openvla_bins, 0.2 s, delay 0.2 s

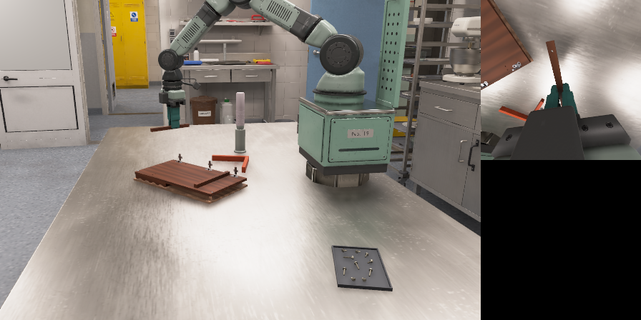R -234 -126 1495, 0 96 29, -59 -24 77, 10. Camera 443, 0 -96 -29

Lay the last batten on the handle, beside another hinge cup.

130 144 97 128 115 124 1
